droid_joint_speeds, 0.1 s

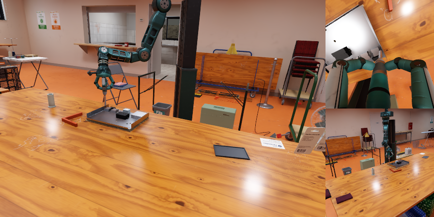R joints -16 15 84 40 -91 104, 442 178 147, -2 1 -100, 10 -99 -2, 24, tips 0 -21 135, 18 10 134, -17 10 134. Torso joints 815. Base. Camera 231 1474 494, -12 -93 -34, -99 11 5

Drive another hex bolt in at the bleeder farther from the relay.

[0.00, 0.00, -0.08, 0.00, 0.06, -0.05, 0.94, 0.000, 0.000, 0.000, 0.000, 0.000, 0.000, 0.000, 0.000, 0.000, 0.000, 0.000, 0.000, 0.00]
